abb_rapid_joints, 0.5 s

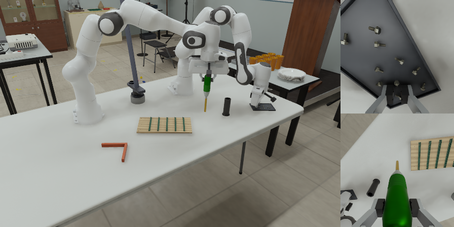R joints 48 28 1 84 0 68 89, 519 161 301, 0 0 -100, -64 -77 0, 36. L joints -39 32 7 129 -12 20 -180, 518 626 17, 0 0 -100, 37 -93 0, 11. Camera 1429 -676 786, -73 48 -49, 55 83 0
T_ROB_R: MoveAbsJ [47.6,27.9,1.2,84.1,-0.5,68.4,88.9], vmax, fine, tool0;
T_ROB_R: g_MoveTo 36.0;
T_ROB_L: MoveAbsJ [-38.7,32.1,7.0,128.6,-11.9,19.9,-179.6], vmax, fine, tool0;
T_ROB_L: g_MoveTo 10.7;

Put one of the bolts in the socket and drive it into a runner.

T_ROB_R: MoveAbsJ [47.6,27.8,1.2,84.0,-0.5,68.5,88.9], vmax, fine, tool0;
T_ROB_R: g_MoveTo 0.4;
T_ROB_L: MoveAbsJ [-38.7,32.2,7.0,128.6,-12.0,19.9,-179.6], vmax, fine, tool0;
T_ROB_L: g_MoveTo 6.4;
